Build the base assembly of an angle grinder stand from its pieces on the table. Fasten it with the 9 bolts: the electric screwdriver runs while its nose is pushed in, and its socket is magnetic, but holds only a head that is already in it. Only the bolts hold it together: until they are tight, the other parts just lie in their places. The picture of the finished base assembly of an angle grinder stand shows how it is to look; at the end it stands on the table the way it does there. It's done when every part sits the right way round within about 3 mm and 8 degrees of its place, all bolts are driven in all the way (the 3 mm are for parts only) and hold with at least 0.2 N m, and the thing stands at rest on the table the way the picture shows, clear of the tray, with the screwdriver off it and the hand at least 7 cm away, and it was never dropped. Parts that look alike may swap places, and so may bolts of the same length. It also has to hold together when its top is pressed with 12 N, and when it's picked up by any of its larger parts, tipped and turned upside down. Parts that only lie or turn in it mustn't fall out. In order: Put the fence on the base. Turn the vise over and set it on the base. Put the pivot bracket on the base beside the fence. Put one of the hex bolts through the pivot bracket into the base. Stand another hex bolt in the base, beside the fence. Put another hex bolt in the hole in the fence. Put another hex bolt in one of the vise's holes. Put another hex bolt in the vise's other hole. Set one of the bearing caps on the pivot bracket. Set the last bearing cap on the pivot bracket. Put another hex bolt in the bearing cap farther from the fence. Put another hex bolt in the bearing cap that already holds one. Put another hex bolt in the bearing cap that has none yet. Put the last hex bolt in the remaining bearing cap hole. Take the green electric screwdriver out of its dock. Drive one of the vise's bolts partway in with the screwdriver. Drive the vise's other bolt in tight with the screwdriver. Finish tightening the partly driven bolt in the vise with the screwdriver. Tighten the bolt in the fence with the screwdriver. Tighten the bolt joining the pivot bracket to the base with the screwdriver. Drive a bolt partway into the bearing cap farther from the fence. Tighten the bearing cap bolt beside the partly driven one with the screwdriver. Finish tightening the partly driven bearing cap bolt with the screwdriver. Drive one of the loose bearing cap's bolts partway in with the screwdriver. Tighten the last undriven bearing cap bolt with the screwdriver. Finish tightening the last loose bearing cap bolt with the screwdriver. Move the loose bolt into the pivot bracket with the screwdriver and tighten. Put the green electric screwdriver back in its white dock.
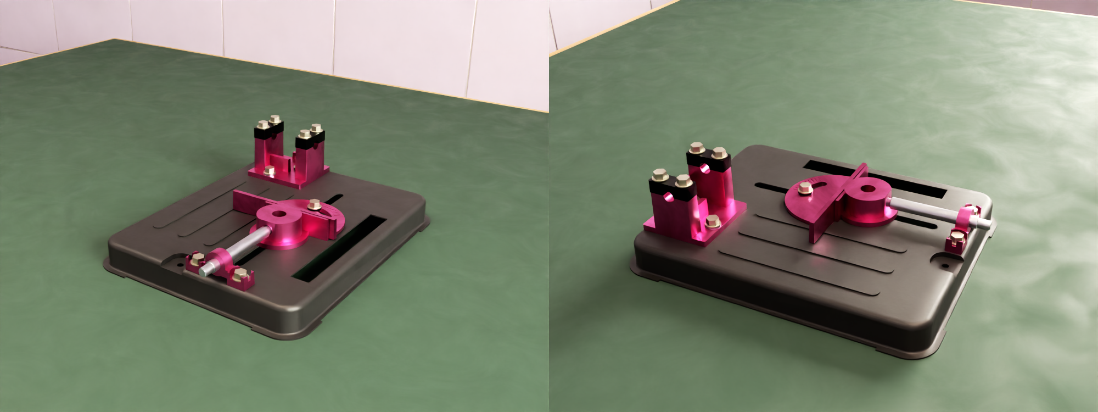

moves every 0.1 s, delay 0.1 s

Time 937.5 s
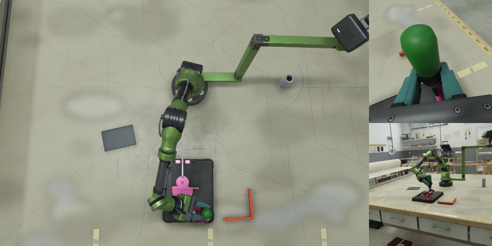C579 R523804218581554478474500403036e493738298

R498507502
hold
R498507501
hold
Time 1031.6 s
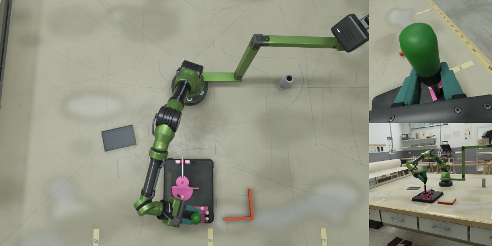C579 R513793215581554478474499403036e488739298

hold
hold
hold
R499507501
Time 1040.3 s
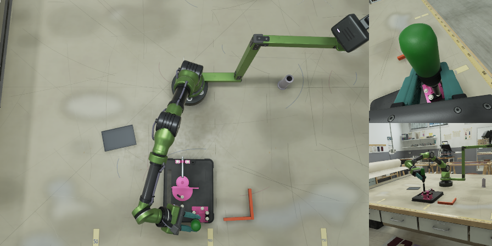C579 R513788209582553478474500403036e487743295

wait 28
R500500500
R500503499500500501500
R500506498501500502500
R500507499
R500506500
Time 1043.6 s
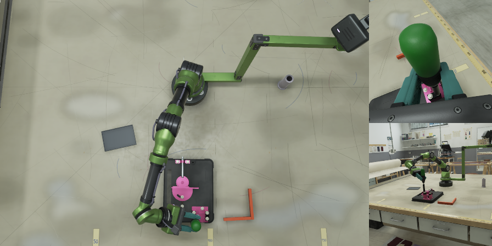C579 R513790209581555479475500403036e488744294

R499507500
R500508500
hold
R500506500
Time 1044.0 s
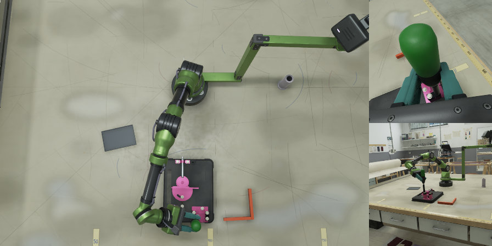C579 R513792209581555479474500403036e488744294

R499504501
R499506501
R499506501501500501500
R500507500501500502500
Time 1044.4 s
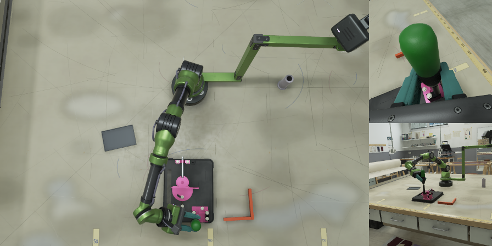C579 R513792209581554478474500403036e488744294

R499507501
R499507501501500502500
R498508501
hold
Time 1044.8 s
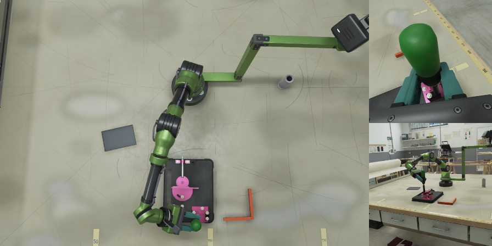C579 R513793209581555479475499403036e488744294

R498508501
hold
R498508500
hold
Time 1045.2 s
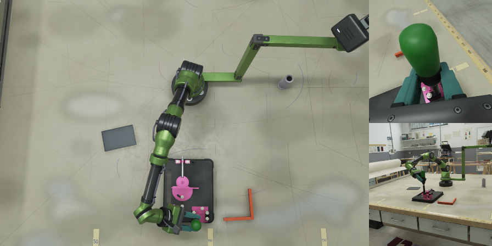C579 R513793209581555479475499403036e488744294

R499508501
hold
hold
R498508501
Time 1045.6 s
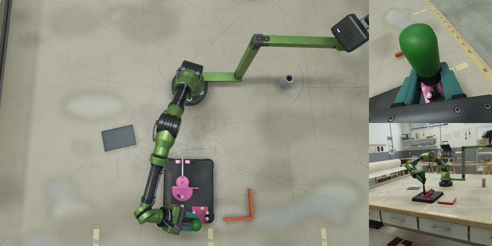C579 R513793209581555479475499403036e488744294

hold
hold
R498508500
hold
